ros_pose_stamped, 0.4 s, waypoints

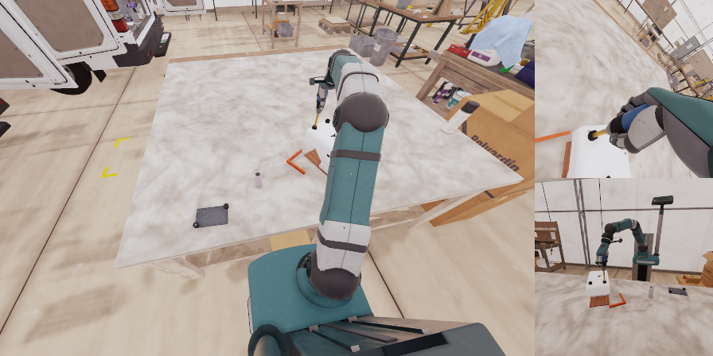R 725 -212 323, -8 -2 -100, 96 -26 -7, 28, tips 16 26 124, 24 70 125, 7 69 125. Base. Camera 12 161 788, 59 -10 -80, -17 -99 0
pose: {position: {x: 0.7248, y: -0.2125, z: 0.3227}, orientation: {x: -0.792, y: -0.609, z: 0.040, w: 0.016}}
gripper: {position: 0.0278}
thumb: {thumb_x: 0.0158, thumb_y: 0.0265, thumb_z: 0.1240}
index: {index_x: 0.0241, index_y: 0.0696, index_z: 0.1250}
middle: {middle_x: 0.0068, middle_y: 0.0689, middle_z: 0.1248}
base: {forward: 0.0000, left: 0.0000, turn_left: 0.000}

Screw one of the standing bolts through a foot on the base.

pose: {position: {x: 0.7248, y: -0.2125, z: 0.3174}, orientation: {x: -0.792, y: -0.609, z: 0.042, w: 0.019}}
gripper: {position: 0.0133}
thumb: {thumb_x: 0.0182, thumb_y: 0.0545, thumb_z: 0.1139}
index: {index_x: 0.0218, index_y: 0.0571, index_z: 0.1220}
middle: {middle_x: 0.0060, middle_y: 0.0551, middle_z: 0.1198}
